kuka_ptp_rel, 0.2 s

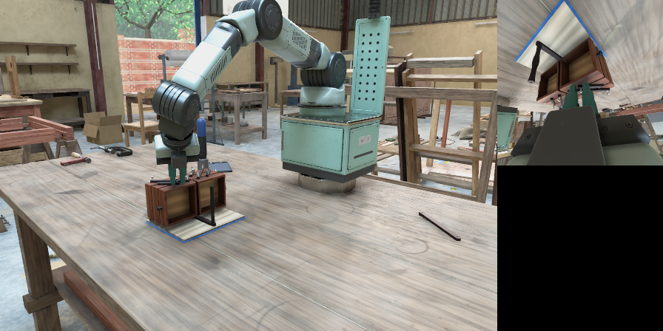R joints -6 65 2 66 -29 72 -41, 556 -65 134, -26 -46 -85, 88 -48 -1, 12. Camera 1030 668 389, -68 -69 -26, -71 70 -1

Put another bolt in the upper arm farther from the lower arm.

PTP_REL {A1 0.47, A2 -3.85, A3 -0.17, A4 5.03, A5 0.79, A6 -1.01, A7 1.64}
